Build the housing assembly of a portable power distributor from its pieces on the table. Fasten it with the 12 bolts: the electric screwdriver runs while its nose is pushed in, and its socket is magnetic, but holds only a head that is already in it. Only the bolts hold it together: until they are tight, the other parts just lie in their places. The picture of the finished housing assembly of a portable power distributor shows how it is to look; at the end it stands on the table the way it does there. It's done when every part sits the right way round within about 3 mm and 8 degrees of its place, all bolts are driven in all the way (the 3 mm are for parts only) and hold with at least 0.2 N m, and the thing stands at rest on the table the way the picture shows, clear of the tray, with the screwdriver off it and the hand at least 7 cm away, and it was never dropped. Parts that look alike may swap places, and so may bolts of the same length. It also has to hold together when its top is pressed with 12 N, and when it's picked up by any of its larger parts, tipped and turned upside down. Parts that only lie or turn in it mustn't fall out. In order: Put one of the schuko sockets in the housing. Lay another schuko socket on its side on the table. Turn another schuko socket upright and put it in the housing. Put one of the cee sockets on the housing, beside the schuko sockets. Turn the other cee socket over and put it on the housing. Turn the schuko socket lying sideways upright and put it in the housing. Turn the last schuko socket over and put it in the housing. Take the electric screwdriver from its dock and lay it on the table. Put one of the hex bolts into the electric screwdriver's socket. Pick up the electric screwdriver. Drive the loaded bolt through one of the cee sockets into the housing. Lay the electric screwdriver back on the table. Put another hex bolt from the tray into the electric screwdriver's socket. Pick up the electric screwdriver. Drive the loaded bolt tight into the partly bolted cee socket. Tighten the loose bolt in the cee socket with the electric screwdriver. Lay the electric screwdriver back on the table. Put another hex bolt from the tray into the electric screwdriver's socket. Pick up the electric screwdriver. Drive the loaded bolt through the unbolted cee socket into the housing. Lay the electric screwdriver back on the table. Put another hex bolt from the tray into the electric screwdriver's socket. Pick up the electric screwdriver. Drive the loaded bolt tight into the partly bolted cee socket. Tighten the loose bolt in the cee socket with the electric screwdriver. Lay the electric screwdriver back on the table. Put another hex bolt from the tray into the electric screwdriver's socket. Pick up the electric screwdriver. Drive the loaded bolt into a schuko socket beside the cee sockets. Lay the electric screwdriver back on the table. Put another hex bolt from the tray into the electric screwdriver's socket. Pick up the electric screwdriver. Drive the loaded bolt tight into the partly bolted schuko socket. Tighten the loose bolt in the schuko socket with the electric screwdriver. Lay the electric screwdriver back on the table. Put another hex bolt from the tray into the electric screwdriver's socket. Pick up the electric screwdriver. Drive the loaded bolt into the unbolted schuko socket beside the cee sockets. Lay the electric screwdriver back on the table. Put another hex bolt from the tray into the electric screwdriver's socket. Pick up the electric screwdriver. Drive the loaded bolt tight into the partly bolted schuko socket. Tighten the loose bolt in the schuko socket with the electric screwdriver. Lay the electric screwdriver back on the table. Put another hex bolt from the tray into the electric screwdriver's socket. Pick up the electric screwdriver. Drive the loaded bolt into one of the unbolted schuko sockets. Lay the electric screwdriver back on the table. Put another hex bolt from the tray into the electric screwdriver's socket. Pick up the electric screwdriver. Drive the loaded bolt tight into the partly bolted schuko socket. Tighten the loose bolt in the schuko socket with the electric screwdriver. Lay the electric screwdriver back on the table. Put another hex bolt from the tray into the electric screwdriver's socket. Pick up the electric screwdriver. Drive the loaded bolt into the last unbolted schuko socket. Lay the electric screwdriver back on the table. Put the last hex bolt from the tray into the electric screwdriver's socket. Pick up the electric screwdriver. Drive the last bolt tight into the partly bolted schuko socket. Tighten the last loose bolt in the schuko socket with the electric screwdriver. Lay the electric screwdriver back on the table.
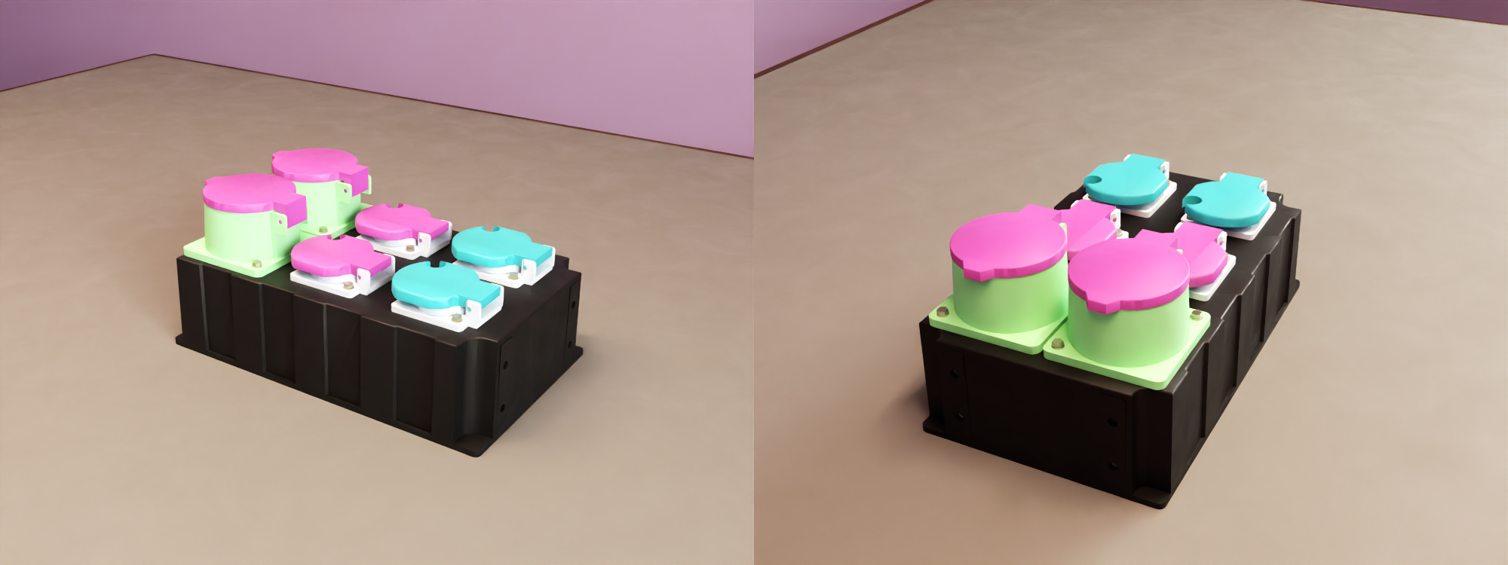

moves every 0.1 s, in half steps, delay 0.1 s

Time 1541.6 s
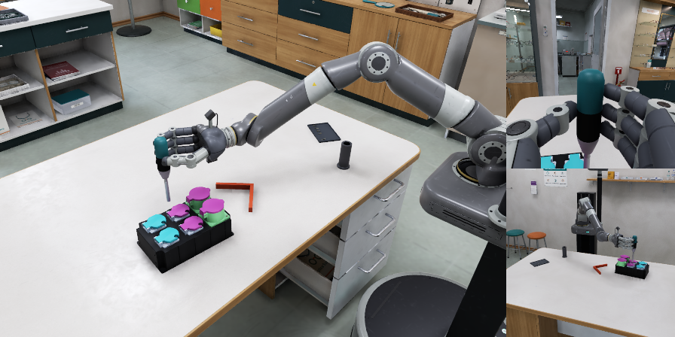C535 R441660494414501449449500586030t500471675i530524678m500524678r470524678e584606530

R551470535514478480500
R563482550519474477500e531458500
R571496559522470474500
R573504559526468472500
